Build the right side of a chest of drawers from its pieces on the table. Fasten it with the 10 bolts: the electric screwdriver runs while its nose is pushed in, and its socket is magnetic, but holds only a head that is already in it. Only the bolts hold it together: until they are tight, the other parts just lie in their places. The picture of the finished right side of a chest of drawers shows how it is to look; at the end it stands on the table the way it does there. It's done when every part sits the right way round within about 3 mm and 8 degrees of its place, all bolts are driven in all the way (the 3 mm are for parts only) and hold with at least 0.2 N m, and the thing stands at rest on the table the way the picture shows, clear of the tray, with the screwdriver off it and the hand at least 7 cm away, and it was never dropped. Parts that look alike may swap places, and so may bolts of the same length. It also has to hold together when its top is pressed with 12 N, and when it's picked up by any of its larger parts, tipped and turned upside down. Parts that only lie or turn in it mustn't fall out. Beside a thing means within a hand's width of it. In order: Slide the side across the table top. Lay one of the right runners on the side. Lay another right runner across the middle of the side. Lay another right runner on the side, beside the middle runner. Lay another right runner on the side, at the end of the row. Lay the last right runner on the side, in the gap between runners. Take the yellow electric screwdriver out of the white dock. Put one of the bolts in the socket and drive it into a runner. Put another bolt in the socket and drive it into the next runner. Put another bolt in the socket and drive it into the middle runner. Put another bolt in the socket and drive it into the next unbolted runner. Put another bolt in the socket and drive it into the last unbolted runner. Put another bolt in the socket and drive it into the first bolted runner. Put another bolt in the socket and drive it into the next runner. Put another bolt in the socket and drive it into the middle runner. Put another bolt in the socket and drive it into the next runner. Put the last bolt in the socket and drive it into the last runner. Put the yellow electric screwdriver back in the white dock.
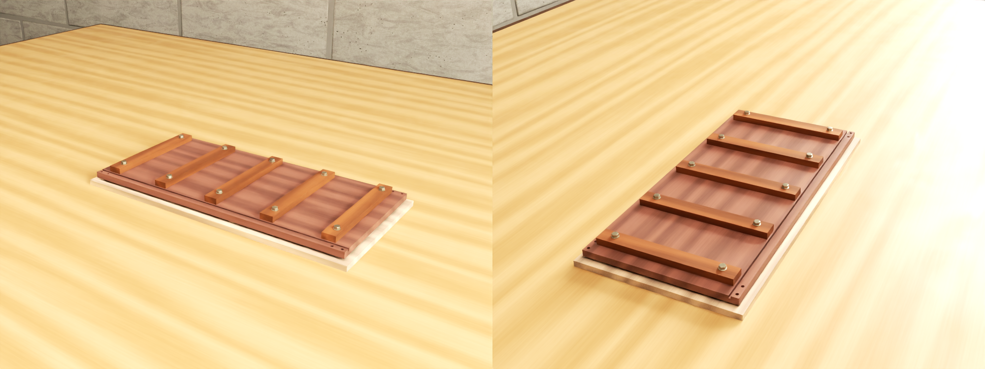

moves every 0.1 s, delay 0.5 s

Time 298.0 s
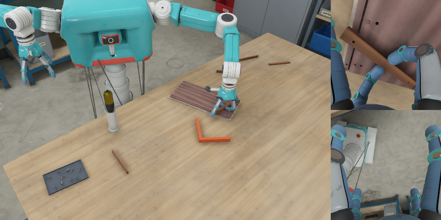C543 R377659474500600500407500538126t500427623i572500623m500572623r428500623e314611508 L571721488502600500438501578012t500513610i588500616m500488610r415500617e574653559

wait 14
L501503502
L501503502499501502500
hold
hold
hold
hold
hold
hold
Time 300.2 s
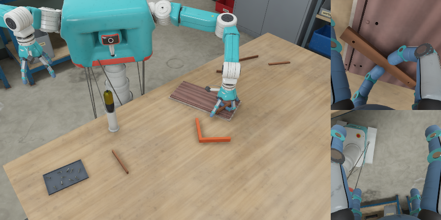C543 R377659474500600500407500538126t500427623i572500623m500572623r428500623e314611508 L571721488502600501438501579012t500513610i588500616m500488610r415500617e574653559

hold
hold
hold
hold
hold
hold
hold
hold
hold
hold
hold
hold
hold
hold
L502503503
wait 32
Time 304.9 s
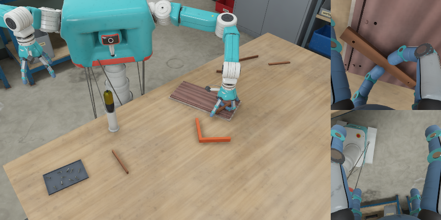C543 R377659474500600500407500538126t500427623i572500623m500572623r428500623e314611508 L572721488502600501439501579012t500513610i588500616m500488610r415500617e574653559

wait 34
L502503501
hold
hold
hold
